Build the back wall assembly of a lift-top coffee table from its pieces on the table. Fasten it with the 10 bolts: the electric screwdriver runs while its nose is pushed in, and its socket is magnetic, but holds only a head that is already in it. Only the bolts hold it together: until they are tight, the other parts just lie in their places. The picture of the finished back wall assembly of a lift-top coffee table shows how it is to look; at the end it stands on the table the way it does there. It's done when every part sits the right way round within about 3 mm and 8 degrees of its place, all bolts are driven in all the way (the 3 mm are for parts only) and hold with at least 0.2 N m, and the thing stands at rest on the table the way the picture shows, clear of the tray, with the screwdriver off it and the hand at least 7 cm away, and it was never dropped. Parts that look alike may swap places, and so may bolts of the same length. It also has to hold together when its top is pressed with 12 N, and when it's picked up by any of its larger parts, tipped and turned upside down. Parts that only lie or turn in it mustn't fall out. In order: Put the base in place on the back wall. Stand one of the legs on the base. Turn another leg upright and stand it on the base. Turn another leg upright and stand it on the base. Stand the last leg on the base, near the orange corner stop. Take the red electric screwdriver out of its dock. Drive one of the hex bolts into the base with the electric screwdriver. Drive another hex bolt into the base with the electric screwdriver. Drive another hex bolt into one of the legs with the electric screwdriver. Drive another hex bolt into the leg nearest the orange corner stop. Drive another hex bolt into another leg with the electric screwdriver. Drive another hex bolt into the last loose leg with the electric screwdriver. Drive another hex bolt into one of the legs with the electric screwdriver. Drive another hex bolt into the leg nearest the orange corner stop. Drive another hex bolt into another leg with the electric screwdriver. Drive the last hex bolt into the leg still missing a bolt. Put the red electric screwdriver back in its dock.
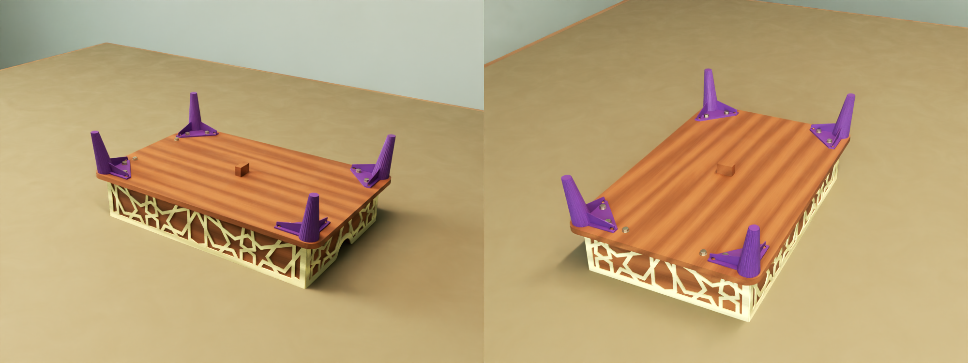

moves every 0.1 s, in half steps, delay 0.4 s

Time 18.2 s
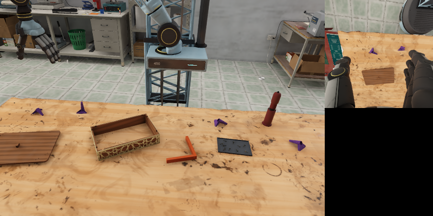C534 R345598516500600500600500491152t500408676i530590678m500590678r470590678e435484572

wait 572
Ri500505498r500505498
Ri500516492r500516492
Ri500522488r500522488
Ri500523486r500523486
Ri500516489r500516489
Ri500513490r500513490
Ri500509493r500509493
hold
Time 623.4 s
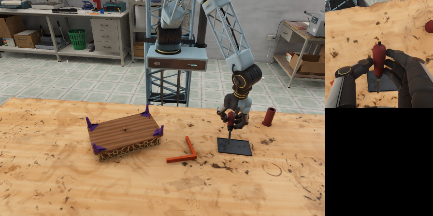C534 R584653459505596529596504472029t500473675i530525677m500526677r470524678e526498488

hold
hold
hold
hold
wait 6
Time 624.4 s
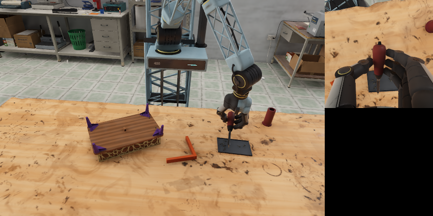C534 R584653459505596529596504472029t500473675i530525677m500526677r470524678e526498488

hold
hold
hold
hold
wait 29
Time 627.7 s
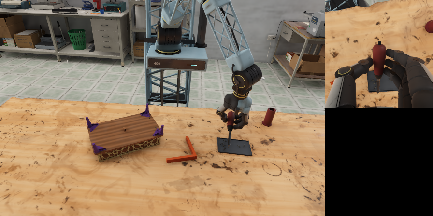C534 R584653459505596529596504472029t500473675i530525677m500526677r470524678e526498488

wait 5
R499492503
R497482506
R485468506503504501500
R471454504509512500500
R448442500519522497500r500489496
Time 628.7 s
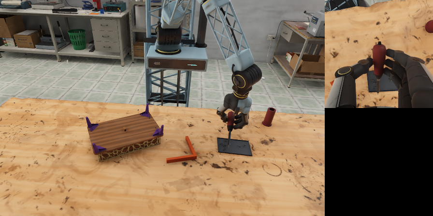C534 R584653459505596529596504472029t500473675i530525677m500526677r470524678e526498488

R428434501527528495500
R413432498532534492500
R409434498536540490500
R405436496537542485500e407498508
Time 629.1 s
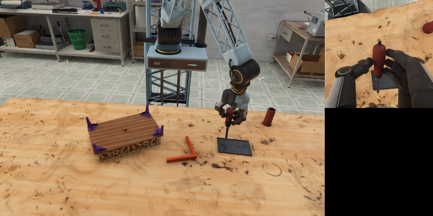C534 R580646461506594532594505467029t500473675i530525677m500526677r470524678e522494491

R406438493539542480500
R406444488536544474500
R408450485534544471500
R407456481532544467500
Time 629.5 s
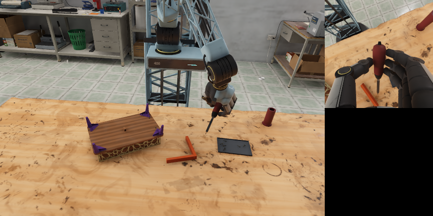C534 R564633461522585548584509446029t500473675i530525677m500526677r470524678e506491494

R407462477529544465500
R402468472525544462500e391540507
R396476469522544459500
R390484467516544458500
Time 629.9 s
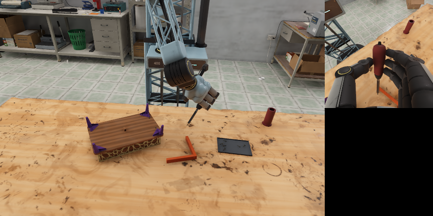C534 R546621459551566555566511426029t500473675i530525677m500526677r470524678e485492496

R386492467512542458500
R387498469508540460500
R393506472506538463500
R403514479501534468500
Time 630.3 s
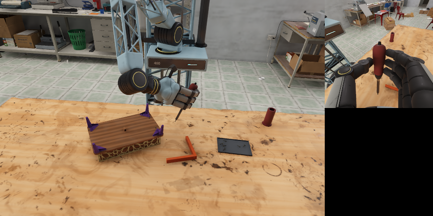C534 R526615453581540543543509410029t500473675i530525677m500526677r470524678e463499499

R419520488500526475500
R442524492498518483500
R469522496
R489516501
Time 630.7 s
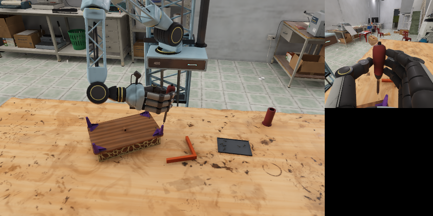C534 R504614446597514520519505402029t500473675i530525677m500526677r470523677e440512503

R500508500
hold
hold
hold
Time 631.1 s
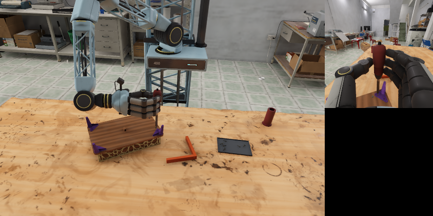C534 R494619444600504509509502400029t500473675i530525677m500526677r470523677e428522507

hold
R501498502502500499500
hold
hold
R500500500
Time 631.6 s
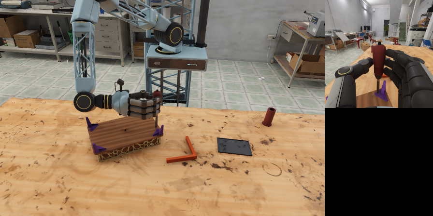C534 R494619444599504509509503400029t500473675i530525677m500526677r470523677e428523506

hold
hold
hold
hold
hold
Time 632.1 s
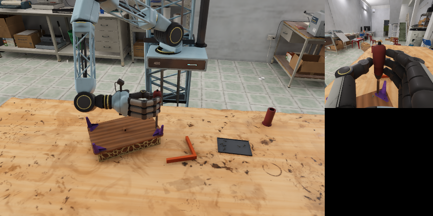C534 R494619445600504509509503400029t500473675i530525677m500526677r470523677e428523506

hold
hold
hold
hold
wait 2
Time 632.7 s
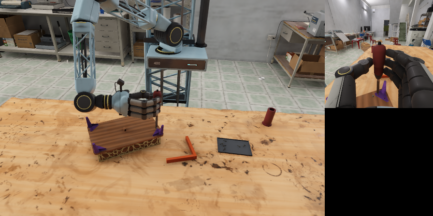C534 R494619445600504509509503400029t500473675i530525677m500526677r470523677e428523506

hold
hold
hold
hold
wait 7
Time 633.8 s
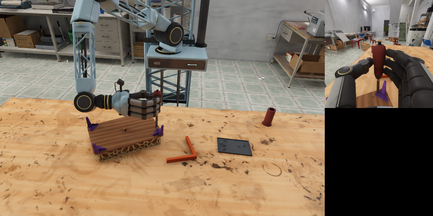C534 R494619445600504509509503400029t500473675i530525677m500526677r470523677e428523506

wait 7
Rr500490497
Rm500490497
hold
hold
hold
hold
hold
hold
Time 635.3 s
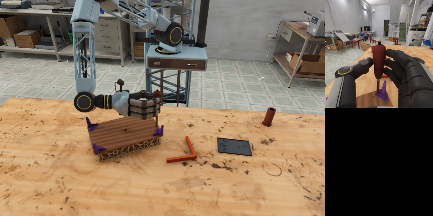C534 R494619445600504509509503400029t500473675i530525677m500526677r470524678e428523506

hold
hold
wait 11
R499500498
R501502497
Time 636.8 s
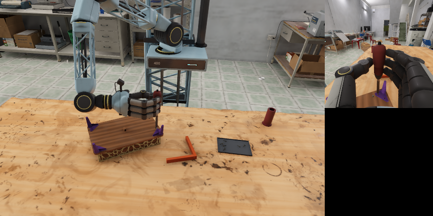C534 R494619445600504509509503400029t500473675i530525677m500526677r470524678e428523506

R501504497
R501504497
R502504499
R504504498
R504504500
R503504501
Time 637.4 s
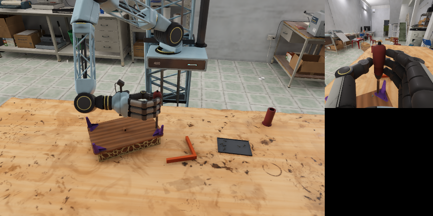C534 R494620444599504509509503400029t500473675i530525677m500526677r470524678e428524506

R503504501
R503504501
hold
R500502500
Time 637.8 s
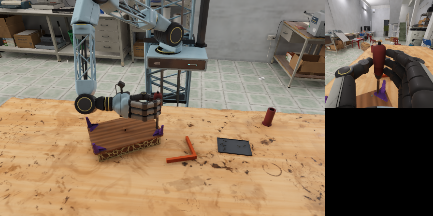C534 R494621444599504509509503400029t500473675i530525677m500526677r470524678e428525505

R498502501
R498504501
R498502501
R500502500
